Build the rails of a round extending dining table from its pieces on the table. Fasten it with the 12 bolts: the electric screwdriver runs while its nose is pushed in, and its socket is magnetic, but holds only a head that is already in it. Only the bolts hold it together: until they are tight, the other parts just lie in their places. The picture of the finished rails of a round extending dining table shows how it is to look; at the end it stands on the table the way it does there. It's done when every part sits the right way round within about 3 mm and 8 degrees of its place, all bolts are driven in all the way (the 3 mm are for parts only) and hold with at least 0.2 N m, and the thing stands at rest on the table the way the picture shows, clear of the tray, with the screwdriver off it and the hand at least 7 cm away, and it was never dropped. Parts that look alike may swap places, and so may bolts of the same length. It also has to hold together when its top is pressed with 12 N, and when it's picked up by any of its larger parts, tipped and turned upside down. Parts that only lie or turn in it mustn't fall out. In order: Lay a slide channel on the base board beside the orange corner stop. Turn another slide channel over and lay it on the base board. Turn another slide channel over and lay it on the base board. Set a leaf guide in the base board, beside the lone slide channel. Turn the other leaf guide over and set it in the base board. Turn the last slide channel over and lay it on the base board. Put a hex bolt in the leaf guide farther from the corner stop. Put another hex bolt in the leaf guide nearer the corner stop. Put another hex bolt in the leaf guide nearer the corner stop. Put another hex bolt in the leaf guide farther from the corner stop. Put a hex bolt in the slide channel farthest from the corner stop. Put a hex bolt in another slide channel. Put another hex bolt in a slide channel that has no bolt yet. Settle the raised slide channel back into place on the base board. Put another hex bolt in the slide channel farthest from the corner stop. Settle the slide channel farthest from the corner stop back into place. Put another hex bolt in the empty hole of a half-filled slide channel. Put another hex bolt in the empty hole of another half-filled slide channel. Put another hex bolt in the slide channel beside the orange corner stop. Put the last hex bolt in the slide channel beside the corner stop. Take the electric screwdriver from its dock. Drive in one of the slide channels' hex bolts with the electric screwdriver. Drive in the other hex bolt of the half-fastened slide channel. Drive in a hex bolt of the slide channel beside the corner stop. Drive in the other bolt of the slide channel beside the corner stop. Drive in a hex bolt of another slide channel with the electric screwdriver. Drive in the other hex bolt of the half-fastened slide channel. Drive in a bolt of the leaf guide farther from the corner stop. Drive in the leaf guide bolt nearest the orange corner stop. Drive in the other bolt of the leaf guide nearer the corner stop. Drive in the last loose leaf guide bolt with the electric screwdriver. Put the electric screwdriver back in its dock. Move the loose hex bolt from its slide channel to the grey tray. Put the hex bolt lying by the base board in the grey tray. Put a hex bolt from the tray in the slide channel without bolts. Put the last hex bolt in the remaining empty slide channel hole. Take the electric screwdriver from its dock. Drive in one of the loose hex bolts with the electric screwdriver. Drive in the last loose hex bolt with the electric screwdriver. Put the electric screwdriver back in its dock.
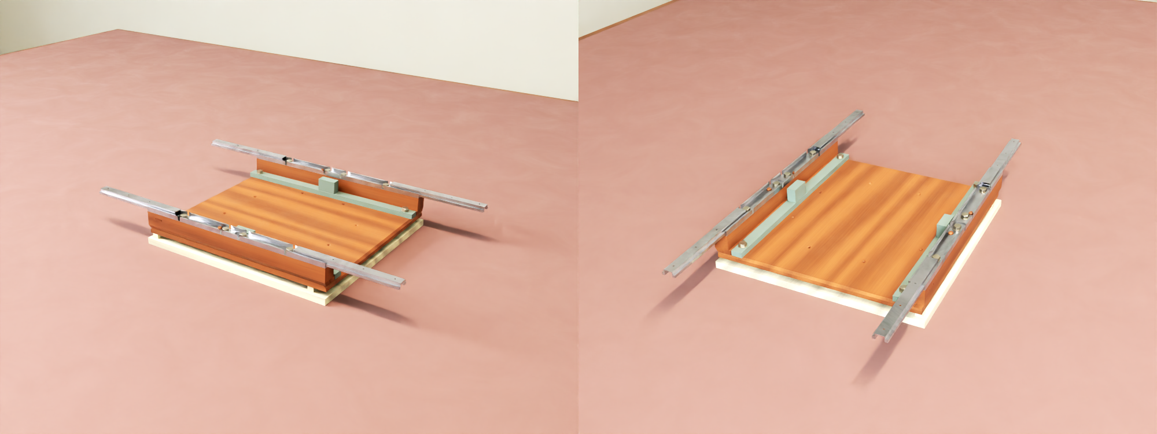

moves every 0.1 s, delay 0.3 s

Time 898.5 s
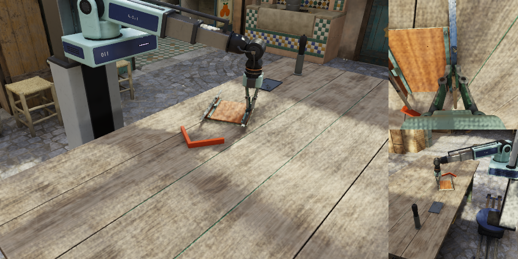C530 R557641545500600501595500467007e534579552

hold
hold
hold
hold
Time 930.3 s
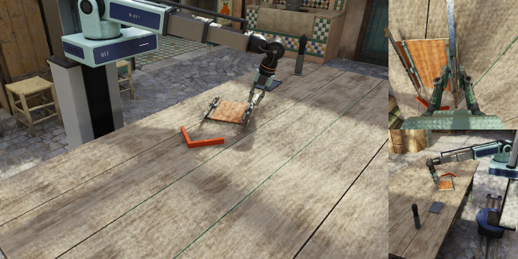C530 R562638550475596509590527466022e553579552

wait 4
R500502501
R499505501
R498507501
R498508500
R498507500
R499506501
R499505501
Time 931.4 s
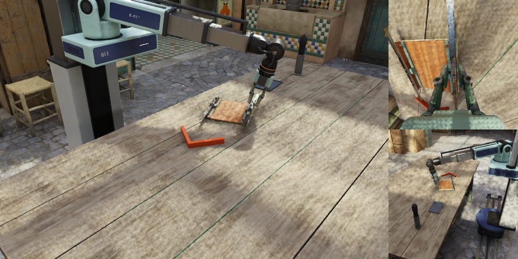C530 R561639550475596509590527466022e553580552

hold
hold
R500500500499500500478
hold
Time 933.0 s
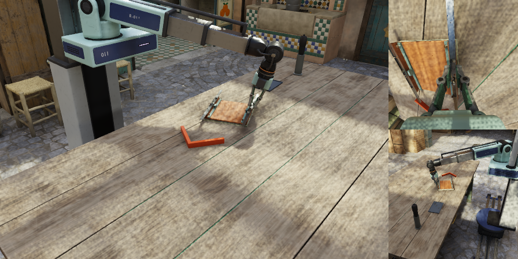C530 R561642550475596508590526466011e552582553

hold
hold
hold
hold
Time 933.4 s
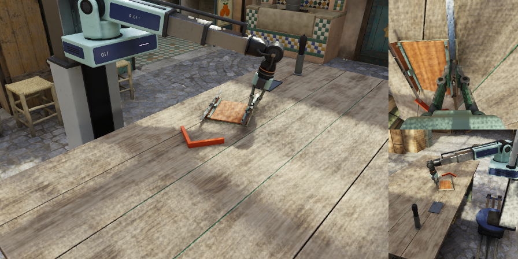C530 R561642550475596508590526466011e552582553

hold
hold
hold
hold
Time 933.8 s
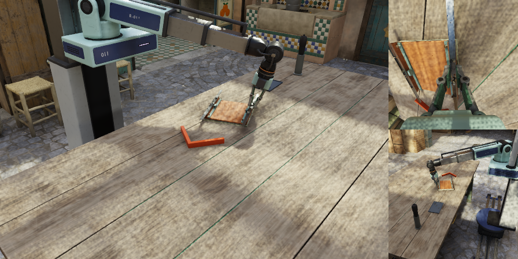C530 R561642550475596508590526466011e552582553

hold
hold
hold
hold
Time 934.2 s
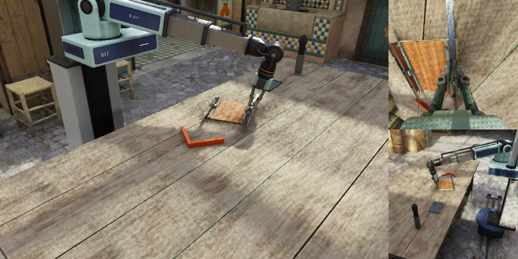C530 R561642550475596508590526466011e552582553

hold
hold
hold
hold
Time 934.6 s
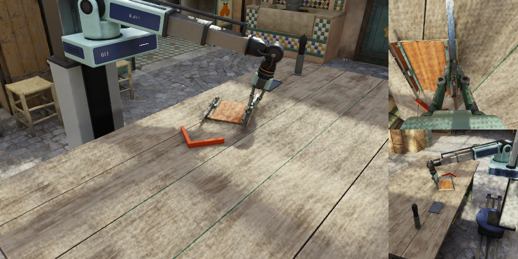C530 R561642550475596508590526466011e552582553

hold
hold
hold
hold
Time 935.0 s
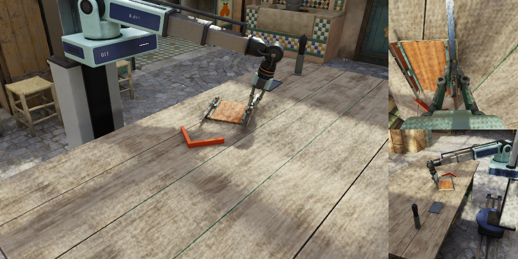C530 R561642550475596508590526466011e552582553

hold
hold
hold
hold
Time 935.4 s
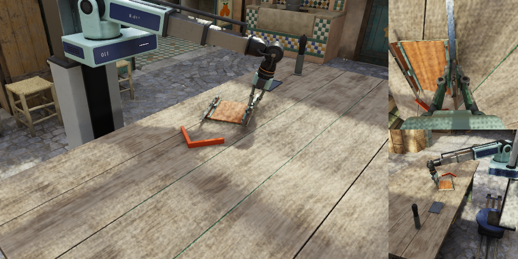C530 R561642550475596508590526466011e552582553

hold
hold
hold
hold
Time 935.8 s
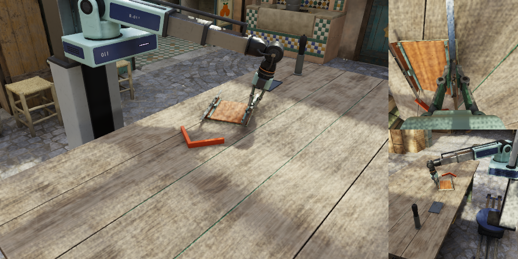C530 R561642550475596508590526466011e552582553

hold
hold
hold
hold
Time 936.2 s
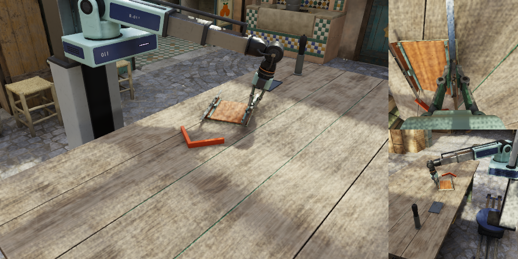C530 R561642550475596508590526466011e552582553

hold
hold
hold
hold
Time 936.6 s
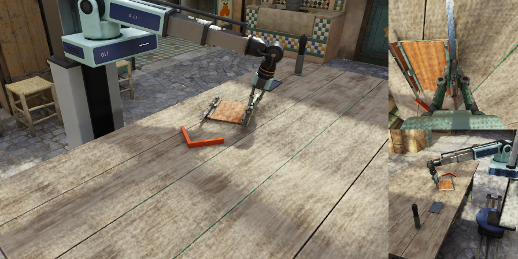C530 R561642550475596508590526466011e552582553

hold
hold
hold
hold
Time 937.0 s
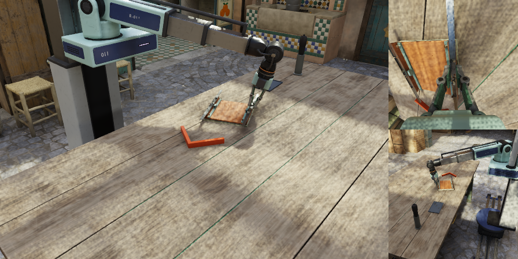C530 R561642550475596508590526466011e552582553

hold
hold
hold
hold
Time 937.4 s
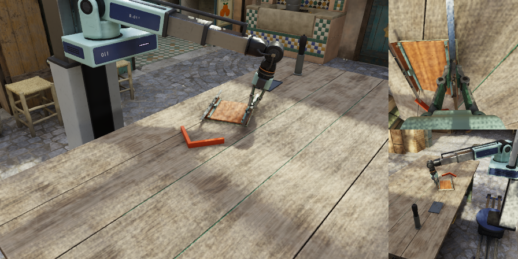C530 R561642550475596508590526466011e552582553

hold
hold
hold
hold
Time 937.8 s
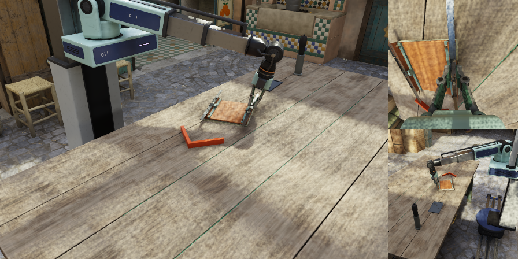C530 R561642550475596508590526466011e552582553

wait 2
R499500500500499498500
R499500500499499496500
R499500500499499494500
R499500500498500494500
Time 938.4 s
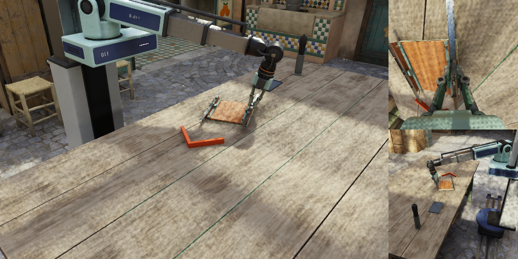C530 R561642550475596508590526466011e552582553

R499500500499500494500
R499500500499499494500
R499500500499499494500
R499500500498499494500
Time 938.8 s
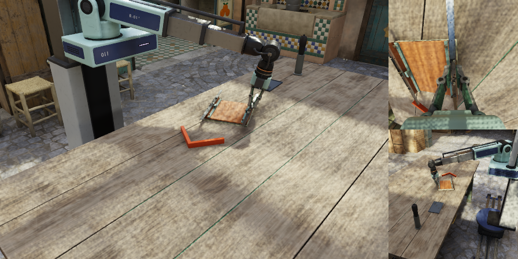C530 R561642550481598506592520466011e549581554

R499500500498500494500
R499500500498500494500
R499500500499499494500
R499500500499499494500
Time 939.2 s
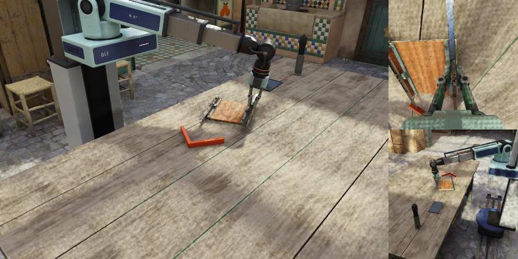C530 R560642550487599505593514467011e545580555

R499500500499499494500
R499500500499500494500
R499500500499500495500
R499500500499500496500
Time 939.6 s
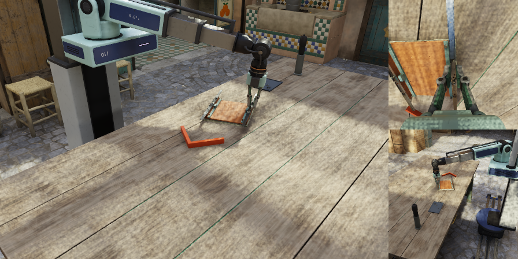C530 R560642550495600503594506467011e540580556

hold
hold
hold
hold
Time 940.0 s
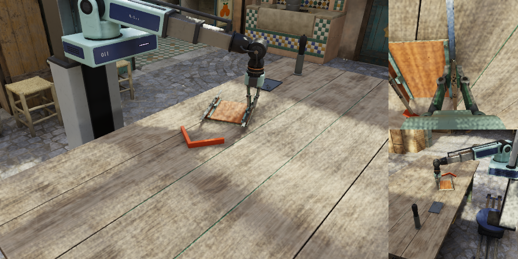C530 R560642551499600502594501467011e537580556

hold
hold
hold
hold
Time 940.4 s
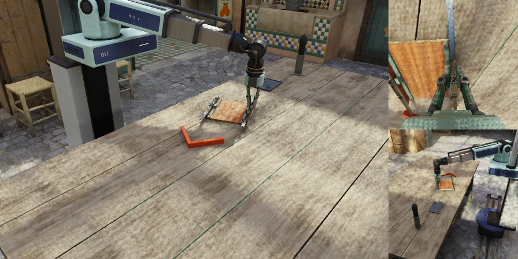C530 R559642551500600502594501467011e536580557

hold
hold
hold
hold
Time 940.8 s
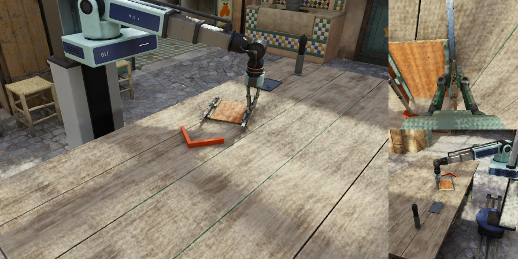C530 R559642551500600502594501467011e537580557

hold
hold
hold
hold
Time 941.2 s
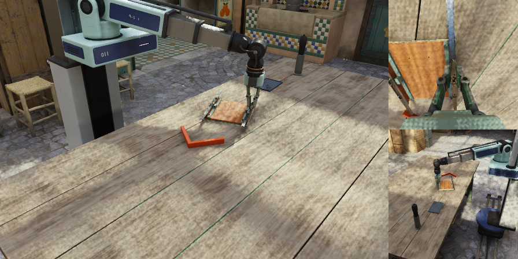C530 R559642551500600502594501467011e537580557

hold
hold
hold
hold
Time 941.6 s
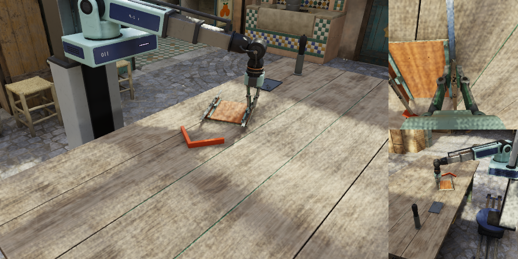C530 R559642551500600502594501467011e537580557

hold
hold
hold
hold
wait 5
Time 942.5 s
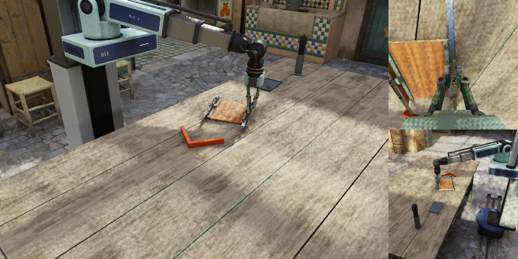C530 R559642551500600502594501467011e537580557

hold
hold
hold
hold
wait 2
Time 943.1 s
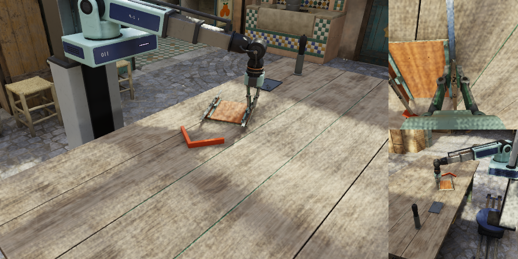C530 R559642551500600502594501467011e537580557

hold
hold
hold
hold
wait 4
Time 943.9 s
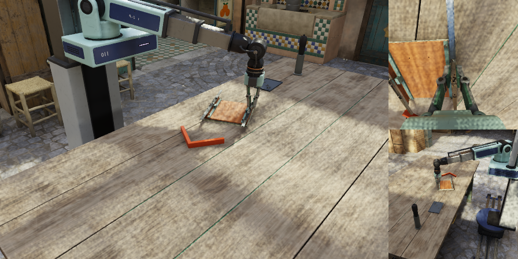C530 R559642551500600502594501467011e537580557

hold
hold
hold
hold
hold
